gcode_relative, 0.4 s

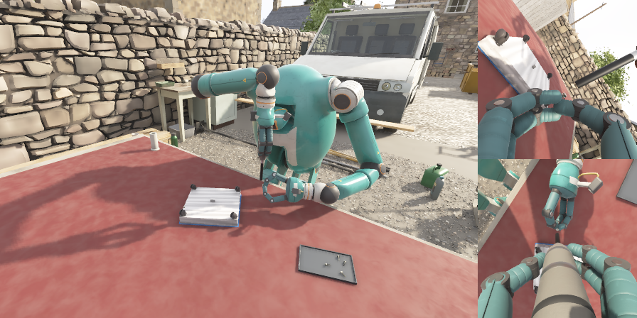R 404 99 996, 1 1 -100, 73 68 2, 24, tips 0 -21 145, 12 21 147, -12 20 147. L 396 104 847, 47 -88 0, -47 -25 85, 0, tips 0 4 129, 12 -3 130, -12 -3 130. Base. Camera 1048 486 1312, -72 -55 -43, -61 79 2

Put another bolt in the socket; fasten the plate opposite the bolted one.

T1 G91 G1 X0.0 Y0.0 Z0.0 A0.0 B0.0 C0.0 S9.5
T2 G91 G1 X1.5 Y-2.9 Z0.2 A0.0 B-0.2 C0.0 S0.0
